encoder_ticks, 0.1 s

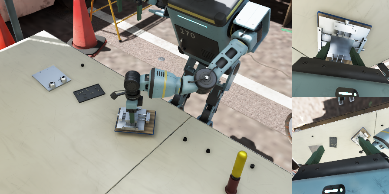R joints 140 42 -71 109 -59 115 -103, 385 -198 447, 0 0 -100, 0 100 0, 110. L joints 91 0 -67 58 -122 94 -3, 579 -3 64, 0 -1 -100, -81 -59 1, 62. Torso joints 419. Base. Camera 1340 746 1136, -56 -49 -67, -66 75 0
3639,2531,1237,3288,1379,3358,873,110,3083,2047,1283,2705,658,3121,2019,62,419,0,0,2048

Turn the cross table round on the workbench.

3639,2531,1238,3289,1380,3358,874,110,3095,2052,1257,2719,684,3117,1846,52,419,0,0,2048
